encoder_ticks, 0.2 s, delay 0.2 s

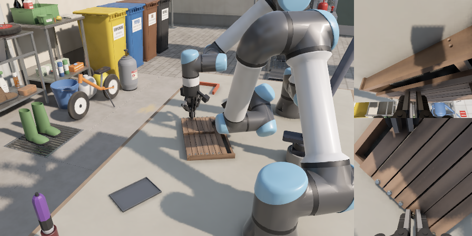R joints 19 17 117 131 93 -141, 488 -142 814, -3 -7 -100, 34 94 -7, 6. L joints 60 35 121 194 121 34, 360 -110 811, 71 -20 -68, 26 96 -1, 8. Camera 72 1046 1454, 34 -82 -47, -93 -38 -2
2266,2241,3377,3540,3106,443,6,2725,2448,3427,4260,3422,2431,8

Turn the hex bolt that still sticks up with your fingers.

2266,2242,3377,3540,3106,443,0,2721,2462,3426,4255,3409,2432,8
